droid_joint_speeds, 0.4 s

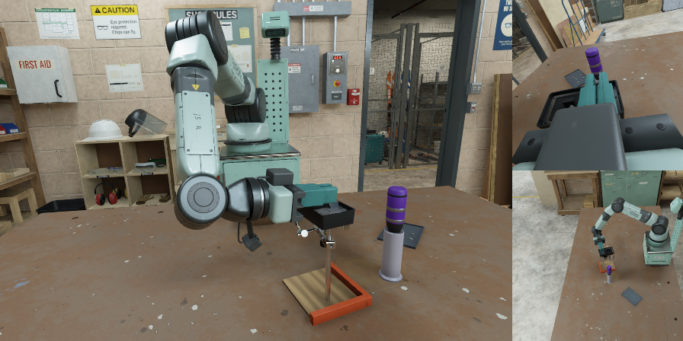R joints 19 64 12 87 -123 -92 34, 469 84 231, -27 96 -9, 96 26 -5, 6. Camera 917 -73 391, -97 7 -24, 8 100 -4

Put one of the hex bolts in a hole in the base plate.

[0.00, 0.03, -0.01, -0.01, 0.00, 0.01, -0.03, 1.00]
